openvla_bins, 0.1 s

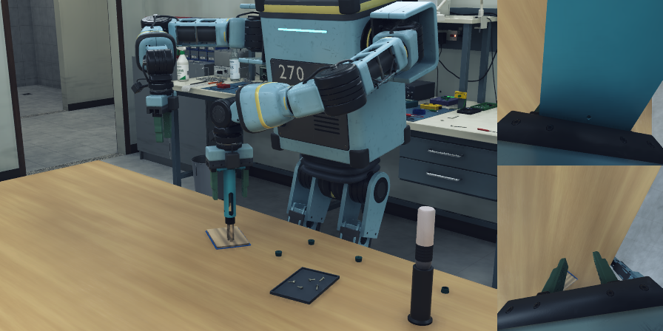R -240 -84 1884, 2 96 26, 27 -26 93, 48. L -47 70 1679, 1 96 27, 97 -7 24, 65. Base. Camera 650, -1 -96 -27

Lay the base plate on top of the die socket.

128 128 128 128 128 128 111 128 128 128 128 117 125 126 128 128 128
